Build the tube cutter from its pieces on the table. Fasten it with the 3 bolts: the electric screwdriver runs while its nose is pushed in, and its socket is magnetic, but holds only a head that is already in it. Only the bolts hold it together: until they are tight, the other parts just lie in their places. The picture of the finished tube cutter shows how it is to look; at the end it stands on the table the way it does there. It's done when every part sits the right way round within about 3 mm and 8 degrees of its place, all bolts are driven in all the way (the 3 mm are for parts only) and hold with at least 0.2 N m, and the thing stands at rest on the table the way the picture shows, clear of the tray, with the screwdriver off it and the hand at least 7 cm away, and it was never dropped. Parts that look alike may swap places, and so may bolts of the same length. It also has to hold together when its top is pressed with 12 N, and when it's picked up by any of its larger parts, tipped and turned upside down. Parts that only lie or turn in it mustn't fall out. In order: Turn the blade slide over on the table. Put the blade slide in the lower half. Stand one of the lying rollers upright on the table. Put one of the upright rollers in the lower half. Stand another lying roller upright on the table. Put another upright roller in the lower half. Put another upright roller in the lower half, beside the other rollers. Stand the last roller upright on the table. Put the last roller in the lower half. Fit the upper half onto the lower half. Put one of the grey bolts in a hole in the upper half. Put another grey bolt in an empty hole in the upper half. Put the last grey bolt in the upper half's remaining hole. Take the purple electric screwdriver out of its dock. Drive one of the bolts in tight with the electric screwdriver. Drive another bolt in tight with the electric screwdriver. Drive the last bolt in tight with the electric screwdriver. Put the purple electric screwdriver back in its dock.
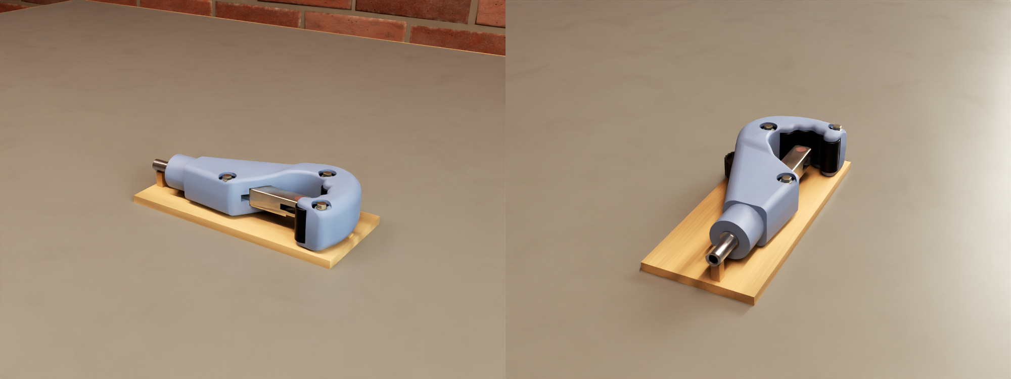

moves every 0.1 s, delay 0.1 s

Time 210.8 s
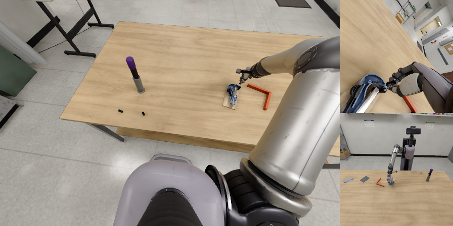C564 R600626359502600495537504593004t513530604i520545605m505548605r491536547e566535287 E508564

R497505500501500501500
R497504499
R498503499
R498502499
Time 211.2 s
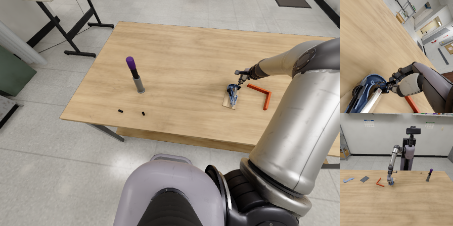C564 R600628359501600496537504593004t513530604i520545605m505548605r491536547e567536287 E508564

R499502500
R499501500
R499500500
R498500500
